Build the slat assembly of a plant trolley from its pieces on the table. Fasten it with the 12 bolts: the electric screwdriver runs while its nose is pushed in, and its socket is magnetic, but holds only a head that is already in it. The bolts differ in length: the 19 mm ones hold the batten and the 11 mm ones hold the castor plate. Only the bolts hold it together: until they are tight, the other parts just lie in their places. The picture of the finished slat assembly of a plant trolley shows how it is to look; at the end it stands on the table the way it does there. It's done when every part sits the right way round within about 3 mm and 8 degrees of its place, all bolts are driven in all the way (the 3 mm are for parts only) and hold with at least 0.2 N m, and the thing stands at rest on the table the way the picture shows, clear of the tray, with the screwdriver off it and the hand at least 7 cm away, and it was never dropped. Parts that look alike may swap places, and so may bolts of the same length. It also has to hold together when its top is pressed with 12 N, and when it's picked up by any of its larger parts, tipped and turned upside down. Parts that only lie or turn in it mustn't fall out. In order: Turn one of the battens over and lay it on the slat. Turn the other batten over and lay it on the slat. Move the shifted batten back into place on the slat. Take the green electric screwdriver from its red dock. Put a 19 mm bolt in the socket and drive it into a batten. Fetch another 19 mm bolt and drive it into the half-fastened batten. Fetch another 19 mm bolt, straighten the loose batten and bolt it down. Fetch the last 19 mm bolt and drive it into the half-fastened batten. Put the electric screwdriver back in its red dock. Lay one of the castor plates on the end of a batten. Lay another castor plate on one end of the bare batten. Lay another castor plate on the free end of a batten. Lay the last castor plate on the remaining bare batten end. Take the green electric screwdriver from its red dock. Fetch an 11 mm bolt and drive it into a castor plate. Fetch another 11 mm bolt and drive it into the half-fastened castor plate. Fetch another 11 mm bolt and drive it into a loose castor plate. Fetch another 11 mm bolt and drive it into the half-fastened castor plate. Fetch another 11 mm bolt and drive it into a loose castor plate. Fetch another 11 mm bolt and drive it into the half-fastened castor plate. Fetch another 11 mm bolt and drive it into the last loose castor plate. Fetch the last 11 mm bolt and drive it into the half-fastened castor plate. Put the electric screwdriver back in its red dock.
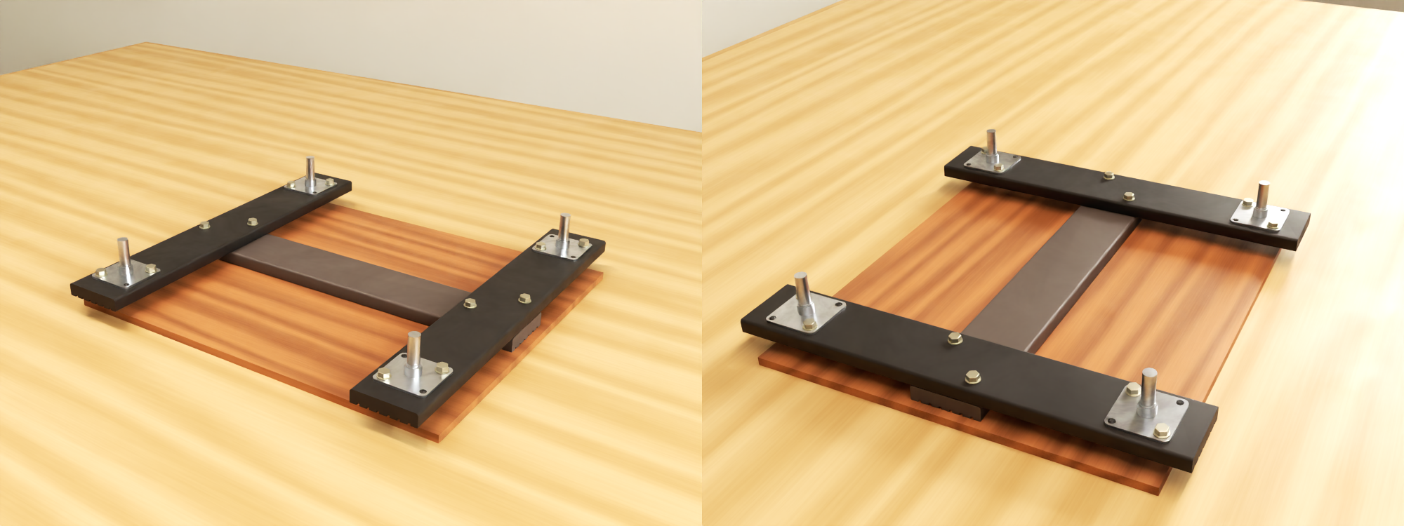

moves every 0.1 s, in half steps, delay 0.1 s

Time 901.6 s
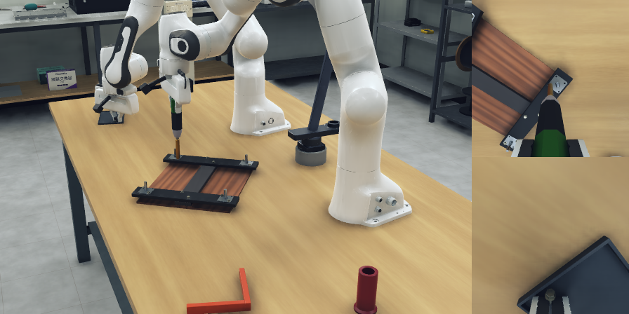C523 R383696809499600500418499557002e450556786 L451649701497600498462500593030e535544636

hold
hold
hold
hold
hold
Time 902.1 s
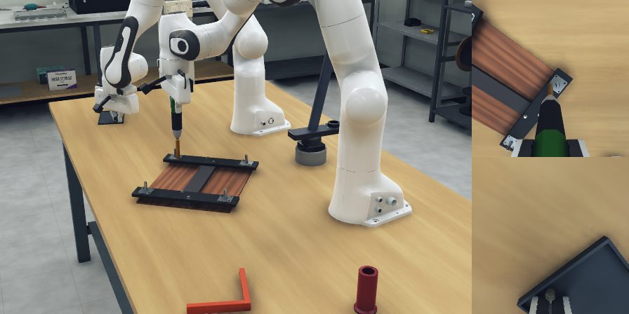C523 R383696809499600500418499557003e450556786 L451649701497600498462500593030e535544636

R500500500
R502492501 L501504498
R502480501 L500492500
R498456499 L496472499
R500438497 L491454499
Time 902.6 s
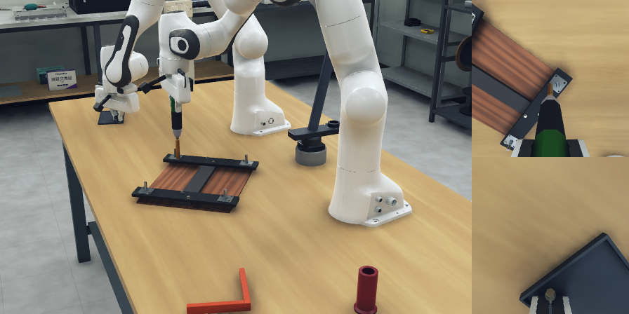C523 R384694809499600500418499557003e452555786 L451648701497600499462500593030e536544636

R503428485496498499500 L477426498
R513430470487492501500 L467416499
R524446441478484504500 L460410499
R535468415467480506500 L460408499501500498500
R541484399463478508500 L460410499
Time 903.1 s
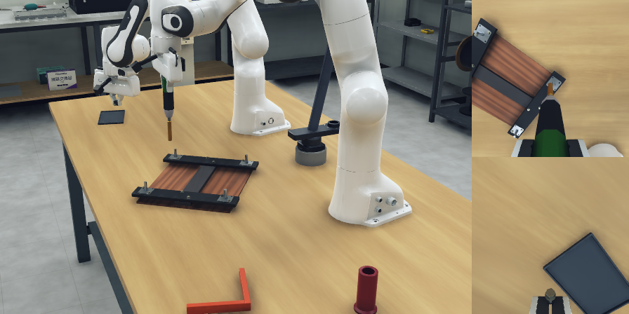C523 R386677802497600491414502551003e466544787 L444630700497600499462500593030e538542635

R542484402461478510500 L460410499
R543484401460476511500 L461414500
R543482401459476513500 L461424500
R540482401460478511500 L471462499
R539480403461478510500 L483498500
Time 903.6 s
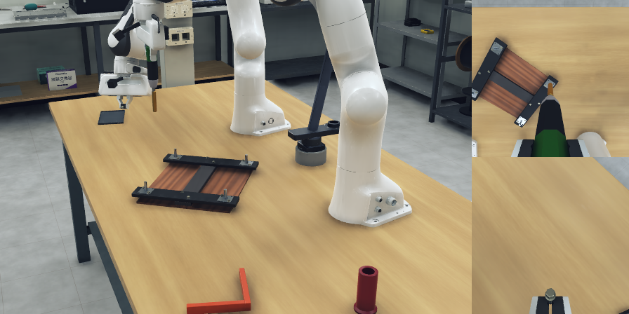C523 R398672776493590457405507529003e475539787 L433607700498600499463500593030e535544635

R541480399460478509500 L494518501
R544480399459478506500 L498516499
R546480400459476503500 L500508500
R544480402459476503500
R543480403458478500500
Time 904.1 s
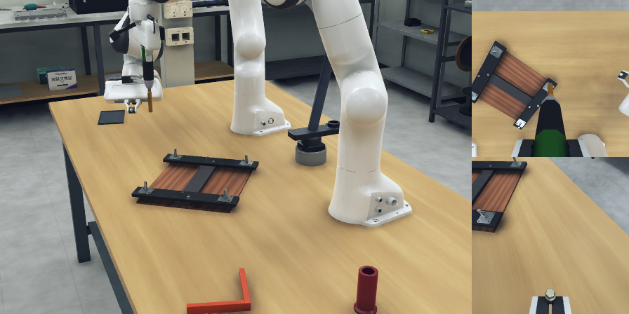C523 R409667749500569427400506506003e479537785 L431609700498600499463500593030e533546635

R545480404460476499500
R543480403458476497500
R543480401457476495500
R544480402459476493500
R543478403457476495500
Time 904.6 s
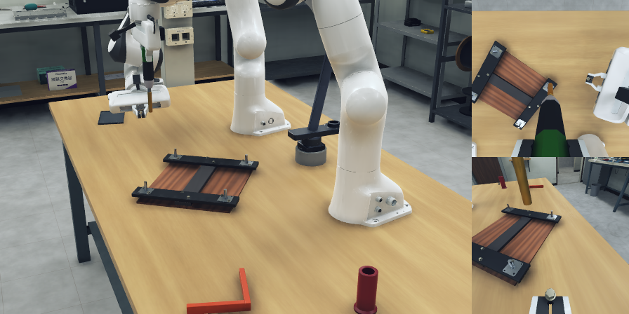C523 R421662723518538409402505482003e472540782 L431609700498600499463500593030e533546635

R536482413460480494500
R532486427467484494500
R524488448476488496500
R516492467484492499500
R506498485
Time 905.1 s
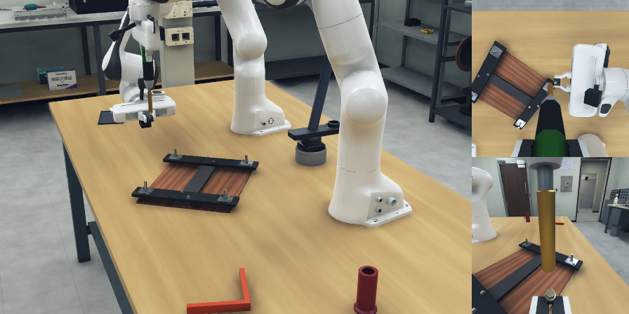C523 R430657702536508407407500464003e461548779 L431609700498600499463500593030e533546635

hold
R500500500
R500500500
hold
R500500500498500499500
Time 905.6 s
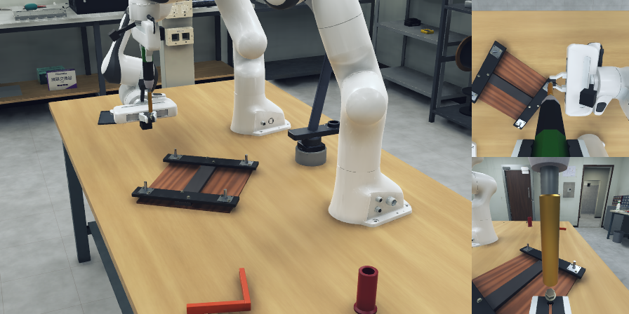C523 R431657700537505407407499463003e460549778 L431609700498600499463500593030e533546635

hold
R499500502500500500500
hold
R500500500
hold
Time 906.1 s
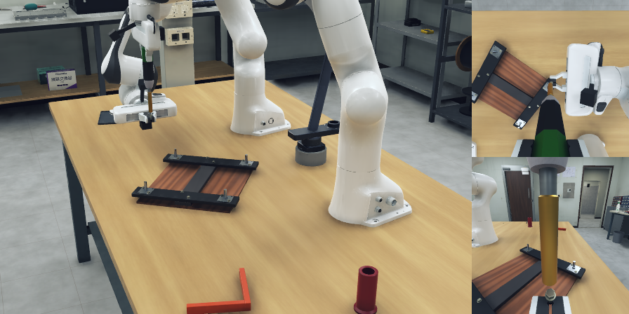C523 R431657700537504407407500462003e460549778 L431609700498600499463500593030e533546635

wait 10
L500504500
L501510498
L501514498
L500510500
L500506500
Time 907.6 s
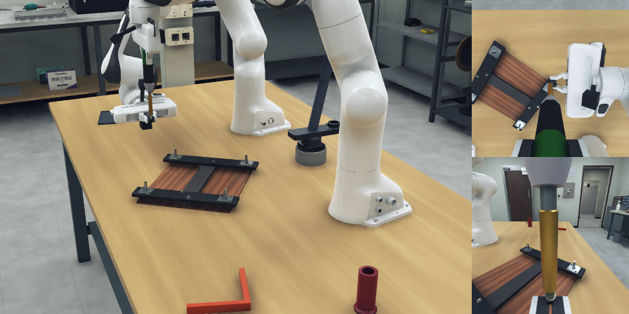C523 R431657700537504407407500462003e460549778 L431612700498600499463500593030e533546635

L500504500
L499504502
L498504503
L499504504
L499502504
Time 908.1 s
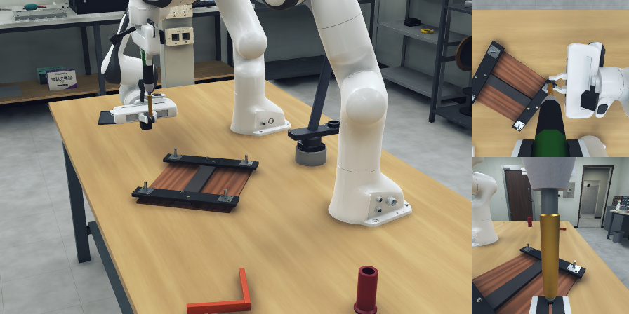C523 R431657700537504407407500462003e459549778 L431612700498600499463500593030e532546636

hold
hold
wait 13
R500498500506500502500 L500504500
R500498500509500504500
R499498502513500506500 L501504498
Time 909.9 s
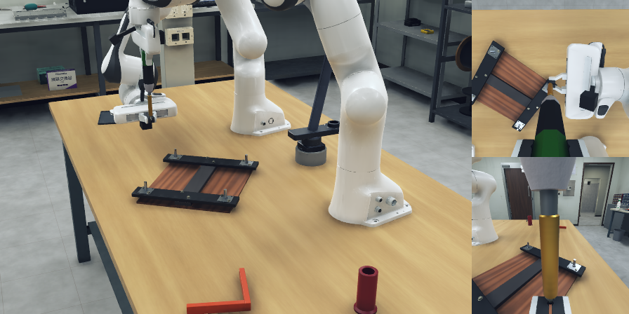C523 R431657700537507408407500462003e460549778 L431612701498600499463500593030e532546636

R499498502514500505500 L501506498
R499496502514500505500 L501508498
R502498501511500505500 L500510500
R500498500 L500512500
L500510500
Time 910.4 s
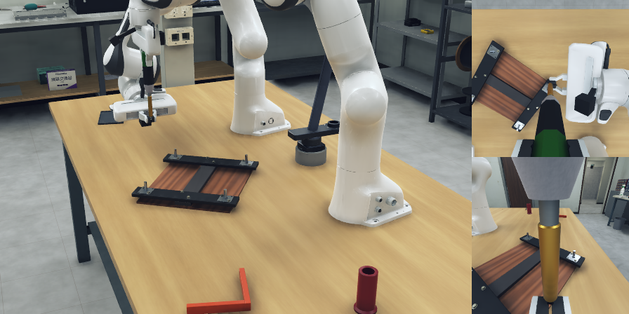C523 R431657700537519409407500463003e466545777 L431613700498600499463500593030e532546636

L502508501
L500510503
hold
hold
R500496500 L500502500
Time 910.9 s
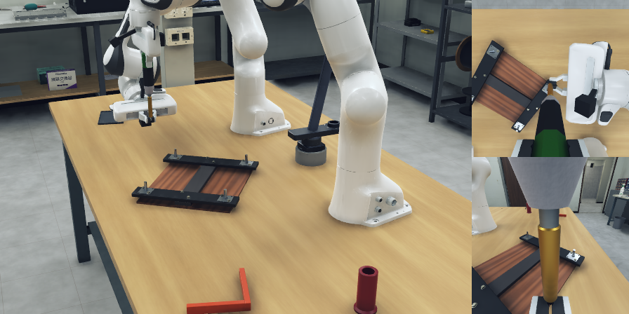C523 R431658700537519409407499463003e466545777 L431614701498600499462501593030e532546636

L502498501
L502498501
hold
hold
hold
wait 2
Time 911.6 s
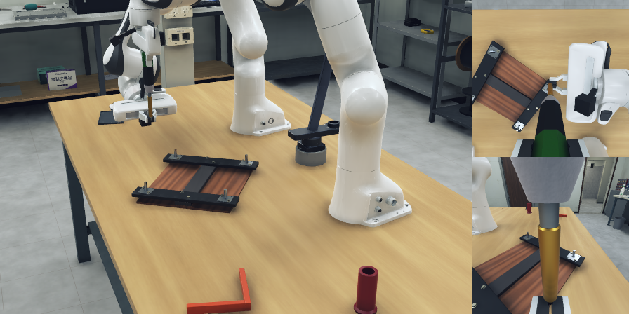C523 R431657700537519409407499462002e466545777 L431613701498600499463500593030e532546636

hold
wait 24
R500498500500500500515
R500498500500500500514
hold
hold
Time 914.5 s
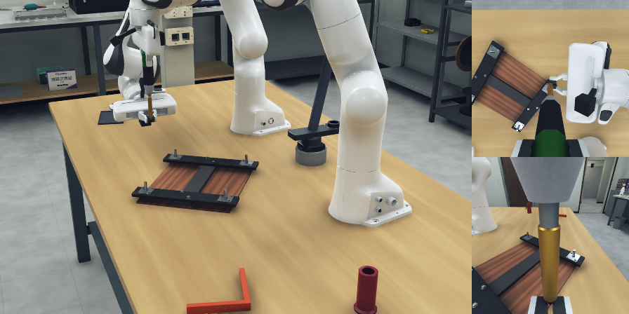C523 R431657700537519409407499462012e466545777 L431613701498600499463500593030e532546636

R498500506
R494498515
R486496534500500503500
R475492553503500507500
R466492562507498522500 L500494500
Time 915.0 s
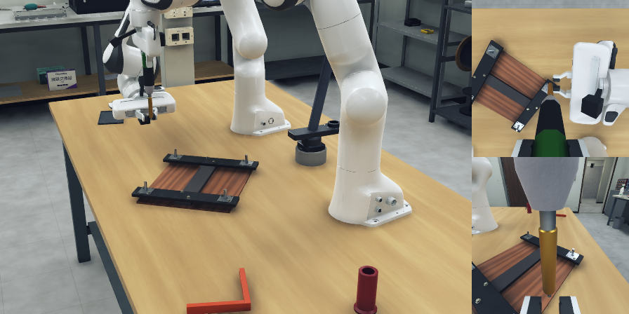C523 R430657704537520409407499463016e467544778 L431614701498600499463500593030e532546636

R461498558513496544500 L500488500
R459502552519494560500 L503486502
R457502548523490565500 L507494505
R457504548526486564500 L518518510
R457504548528482561500 L533548516
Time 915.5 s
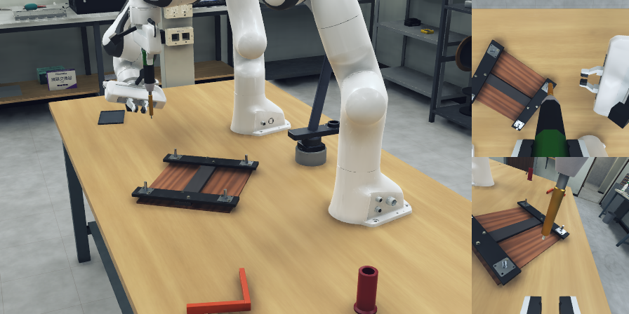C523 R419656719527544414416467456016e476539781 L432612701498600499463500593030e533546636

R457504548530476558500 L547572523
R456504549534472556500 L554582528
R456504552537468552500 L549580524
R456502552537464548500 L535572517
R454502551539460542500 L519558508
